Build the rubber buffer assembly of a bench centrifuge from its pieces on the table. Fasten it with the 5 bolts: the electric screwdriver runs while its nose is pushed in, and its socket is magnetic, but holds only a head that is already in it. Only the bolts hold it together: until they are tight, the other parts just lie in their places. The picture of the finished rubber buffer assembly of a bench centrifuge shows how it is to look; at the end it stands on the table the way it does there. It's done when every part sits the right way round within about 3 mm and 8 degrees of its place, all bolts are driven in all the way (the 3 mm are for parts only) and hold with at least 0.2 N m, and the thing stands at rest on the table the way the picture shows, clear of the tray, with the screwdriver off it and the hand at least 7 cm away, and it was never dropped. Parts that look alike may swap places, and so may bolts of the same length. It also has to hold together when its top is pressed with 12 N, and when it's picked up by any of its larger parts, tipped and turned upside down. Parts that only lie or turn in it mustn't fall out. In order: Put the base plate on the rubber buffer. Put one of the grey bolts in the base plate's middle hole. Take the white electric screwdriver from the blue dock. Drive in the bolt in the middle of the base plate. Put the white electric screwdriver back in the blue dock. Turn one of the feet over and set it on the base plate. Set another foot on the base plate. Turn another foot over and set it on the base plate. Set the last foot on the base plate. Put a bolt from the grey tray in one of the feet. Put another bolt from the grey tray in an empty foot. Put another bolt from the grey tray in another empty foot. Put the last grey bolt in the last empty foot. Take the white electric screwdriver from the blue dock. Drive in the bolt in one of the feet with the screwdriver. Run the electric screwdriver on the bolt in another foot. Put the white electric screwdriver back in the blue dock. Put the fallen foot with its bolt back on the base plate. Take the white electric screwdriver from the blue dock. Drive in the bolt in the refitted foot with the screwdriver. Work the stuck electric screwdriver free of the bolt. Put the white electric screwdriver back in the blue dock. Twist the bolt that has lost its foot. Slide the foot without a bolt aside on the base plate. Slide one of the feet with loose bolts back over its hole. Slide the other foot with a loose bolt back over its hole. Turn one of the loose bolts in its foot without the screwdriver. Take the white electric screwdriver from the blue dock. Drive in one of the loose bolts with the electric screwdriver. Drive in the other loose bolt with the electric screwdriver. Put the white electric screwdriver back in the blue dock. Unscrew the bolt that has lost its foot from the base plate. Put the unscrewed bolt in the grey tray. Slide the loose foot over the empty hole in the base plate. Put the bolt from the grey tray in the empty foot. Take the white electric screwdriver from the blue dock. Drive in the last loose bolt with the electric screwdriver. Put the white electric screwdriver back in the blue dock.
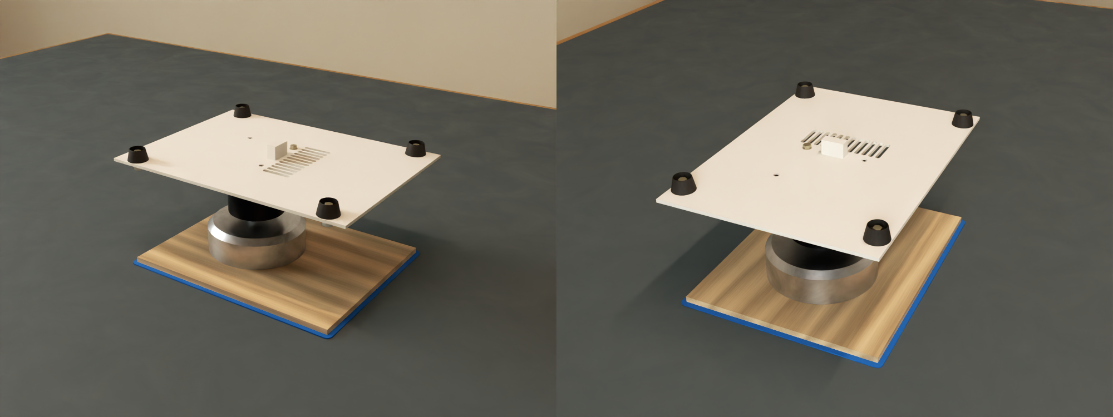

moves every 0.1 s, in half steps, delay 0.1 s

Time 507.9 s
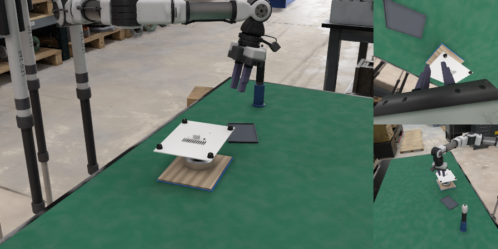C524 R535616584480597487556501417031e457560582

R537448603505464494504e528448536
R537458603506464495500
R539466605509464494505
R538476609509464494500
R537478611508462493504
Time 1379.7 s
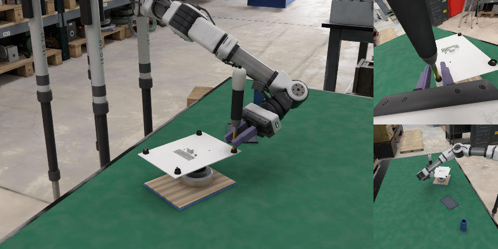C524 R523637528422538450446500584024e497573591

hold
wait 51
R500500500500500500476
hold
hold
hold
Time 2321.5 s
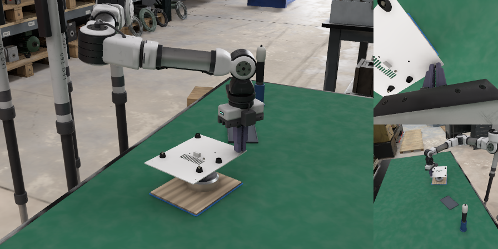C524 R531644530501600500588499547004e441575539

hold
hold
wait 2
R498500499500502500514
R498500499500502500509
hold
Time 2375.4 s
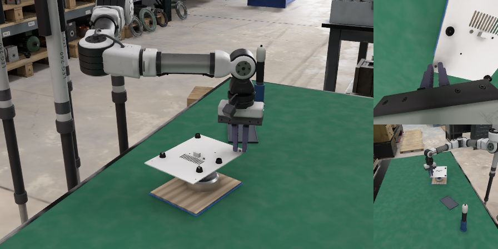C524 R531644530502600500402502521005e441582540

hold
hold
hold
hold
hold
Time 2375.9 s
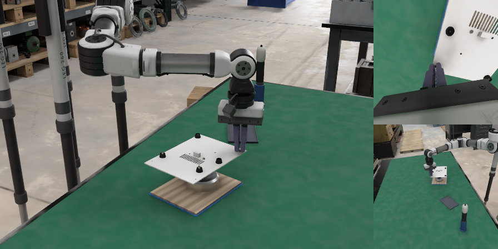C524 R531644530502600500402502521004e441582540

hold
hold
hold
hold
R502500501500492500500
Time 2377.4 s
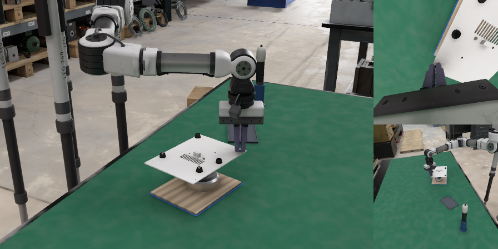C524 R531644530501600500400501504004e441582540

hold
hold
hold
hold
hold
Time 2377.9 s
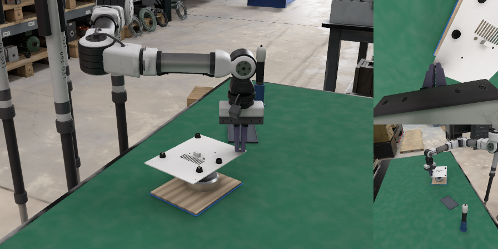C524 R531644530501600500400501504004e441582540

hold
hold
hold
hold
hold
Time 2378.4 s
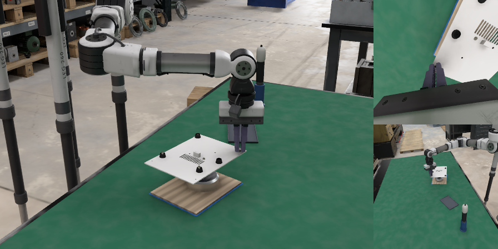C524 R531644530501600500400501504004e441582540

hold
hold
hold
hold
hold
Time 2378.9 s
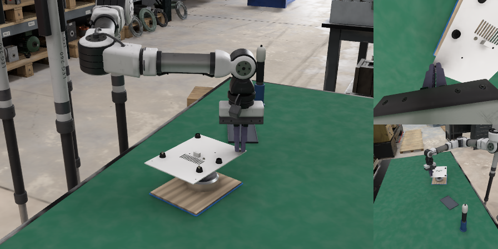C524 R531644530501600500400501504004e441582540

hold
hold
hold
hold
hold
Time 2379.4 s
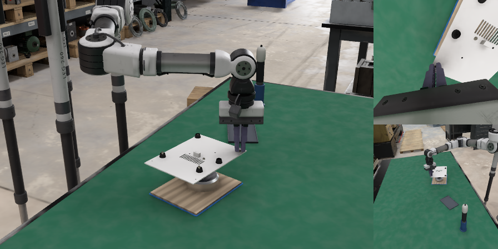C524 R531644530501600500400501504004e441582540

hold
hold
hold
hold
hold
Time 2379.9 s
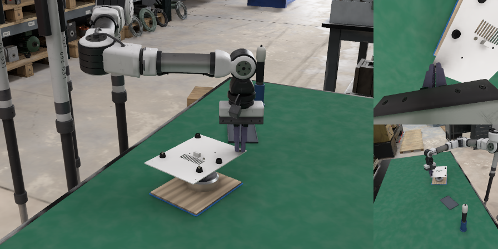C524 R531644530501600500400501504004e441582540

hold
hold
hold
hold
hold
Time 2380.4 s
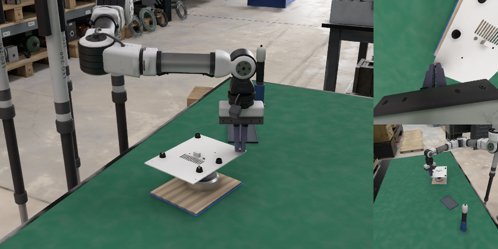C524 R531644530501600500400501504004e441582540

hold
hold
hold
hold
hold
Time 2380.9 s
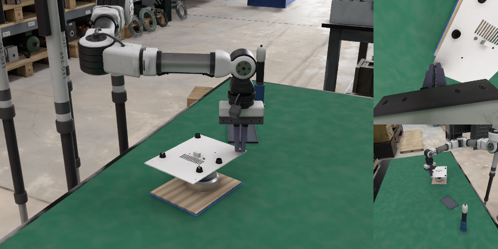C524 R531644530501600500400501504004e441582540

hold
hold
hold
hold
hold
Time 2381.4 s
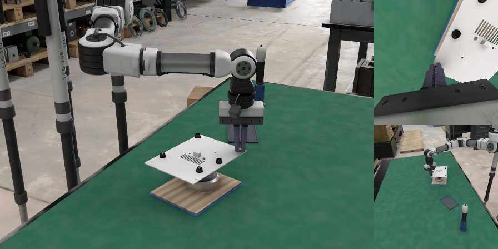C524 R531644530501600500400501504004e441582540

hold
hold
hold
hold
hold
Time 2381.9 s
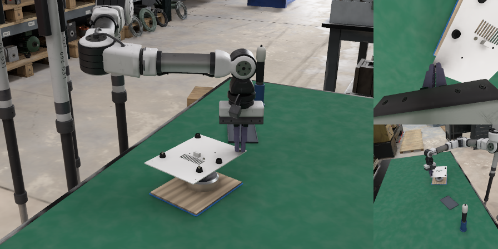C524 R531644530501600500400501504004e441582540

hold
hold
hold
hold
hold
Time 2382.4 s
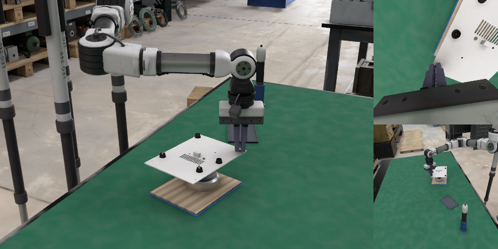C524 R531644530501600500400501504004e441582540

hold
hold
hold
hold
hold
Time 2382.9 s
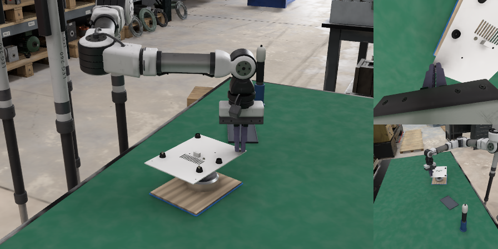C524 R531644530501600500400501504004e441582540

hold
hold
hold
hold
hold
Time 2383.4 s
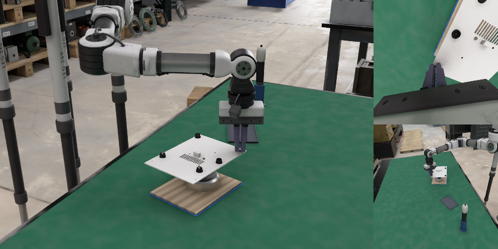C524 R531644530501600500400501504004e441582540

hold
hold
hold
hold
hold
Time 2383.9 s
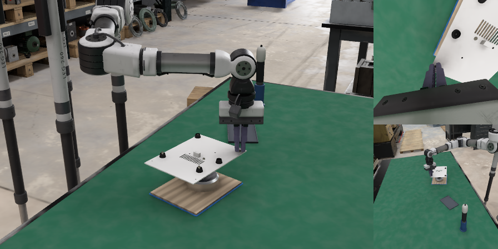C524 R531644530501600500400501504004e441582540

hold
hold
hold
hold
hold
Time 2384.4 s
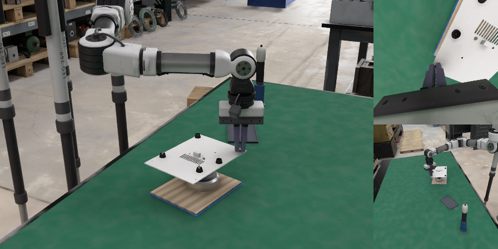C524 R531644530501600500400501504004e441582540

hold
hold
hold
hold
hold
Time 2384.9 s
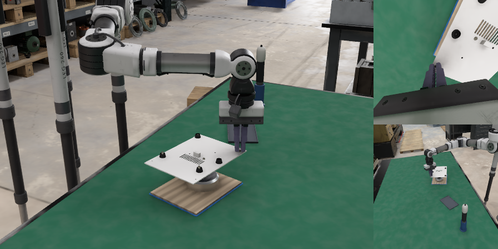C524 R531644530501600500400501504004e441582540

hold
hold
hold
hold
hold
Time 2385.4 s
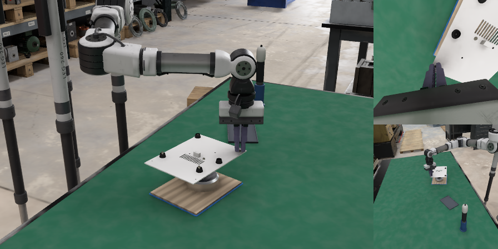C524 R531644530501600500400501504004e441582540

hold
hold
hold
hold
hold
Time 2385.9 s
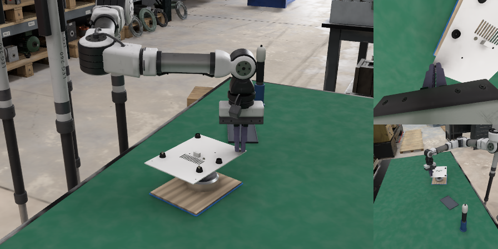C524 R531644530501600500400501504004e441582540

hold
hold
hold
hold
hold
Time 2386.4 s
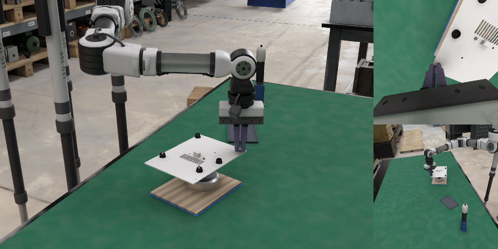C524 R531644530502600500400501504004e441582540

hold
hold
hold
hold
hold
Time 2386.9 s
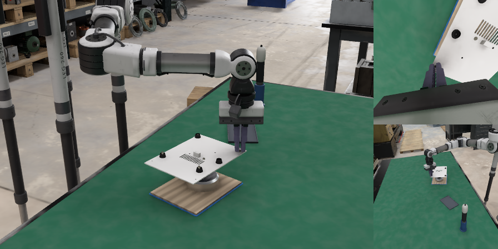C524 R531644530501600500400501504004e441582540

hold
hold
hold
hold
hold
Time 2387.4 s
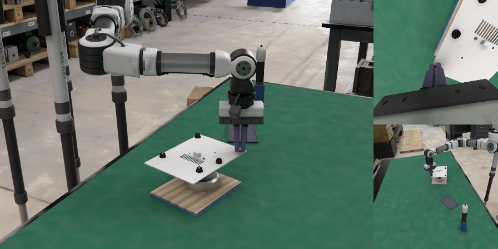C524 R531644530501600500400501504004e441582540

hold
hold
hold
hold
hold
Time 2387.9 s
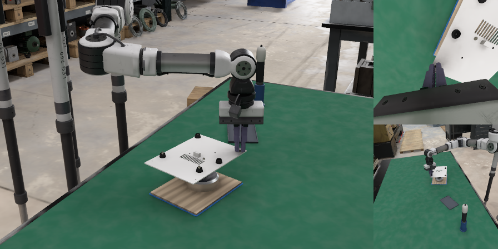C524 R531644530501600500400501504004e441582540

hold
hold
hold
hold
hold
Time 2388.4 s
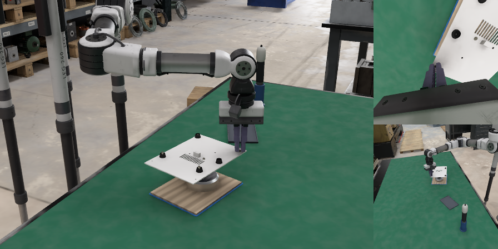C524 R531644530501600500400501504004e441582540

hold
hold
hold
hold
hold
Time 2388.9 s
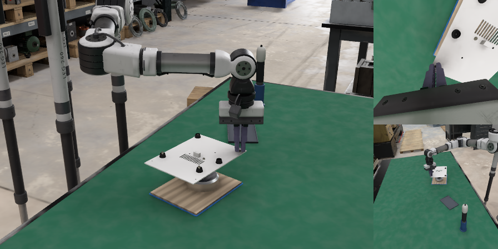C524 R531644530501600500400501504004e441582540

hold
hold
hold
hold
hold
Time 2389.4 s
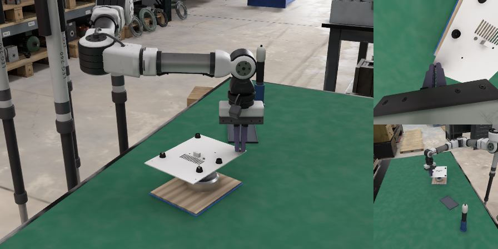C524 R531644530501600500400501504004e441582540

hold
hold
hold
hold
hold
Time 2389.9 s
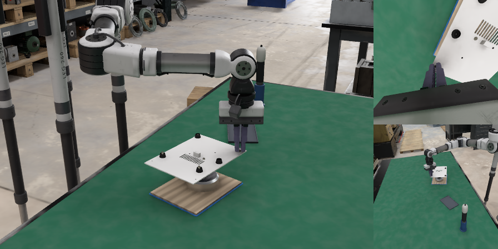C524 R531644530501600500400501504004e441582540

hold
hold
hold
hold
hold
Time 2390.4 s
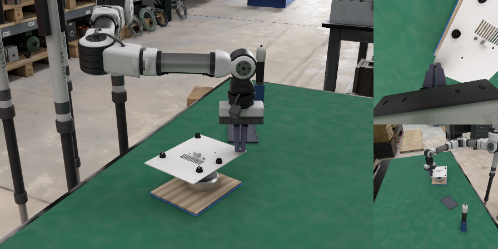C524 R531644530501600500400501504004e441582540

hold
hold
hold
hold
hold
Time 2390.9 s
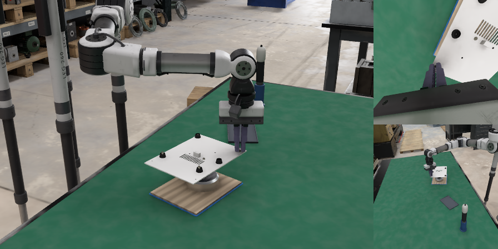C524 R531644530501600500400501504004e441582540

hold
hold
hold
hold
hold
